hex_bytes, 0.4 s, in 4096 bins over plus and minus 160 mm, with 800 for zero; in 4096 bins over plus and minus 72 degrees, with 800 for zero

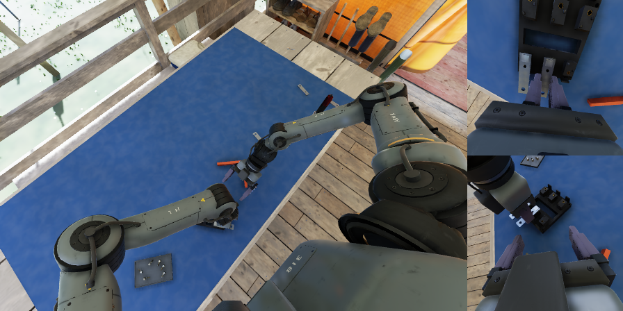R 3 761 152, -54 67 -51, -69 0 73, 94. L -30 814 48, -1 100 1, 18 0 98, 19. Base. Head -43 69. Camera 867, 0 93 36, 100 0 0

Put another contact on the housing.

800800800800800800014801809830800800800EB3800800800800800
